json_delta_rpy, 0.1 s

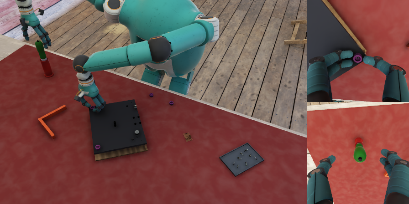R 380 -501 206, 0 0 -100, 1 100 0, 111, tips 0 -65 146, 12 63 147, -12 63 147. L 522 -106 53, 3 5 -100, -2 -100 -5, 22, tips 0 20 130, 12 -18 131, -12 -19 131. Base. Camera 1147 494 918, -64 -31 -70, -44 90 1

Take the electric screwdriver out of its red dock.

{"right": {"position": {"x": 1.9, "y": 0.9, "z": -20.1}, "grip": 0.76, "thumb": {"thumb_x": 0.0, "thumb_y": 2.6, "thumb_z": -0.1}, "index": {"index_x": 0.0, "index_y": -4.6, "index_z": -0.1}, "middle": {"middle_x": 0.0, "middle_y": -4.6, "middle_z": -0.1}}, "left": {"grip": 0.18}}
